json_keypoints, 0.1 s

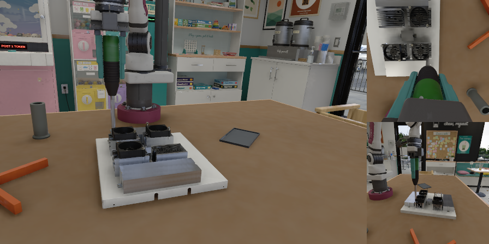R 315 -161 216, 0 0 -100, -20 -98 0, 37. Camera 949 -277 298, -85 43 -30, 43 90 5
{"arm": {"points": [314.9, -160.6, 336.1, 320.7, -132.9, 216.0, 309.3, -188.8, 216.1]}}

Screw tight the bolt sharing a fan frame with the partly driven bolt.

{"arm": {"points": [314.7, -160.5, 333.1, 319.8, -137.7, 213.1, 310.2, -184.0, 213.2]}}
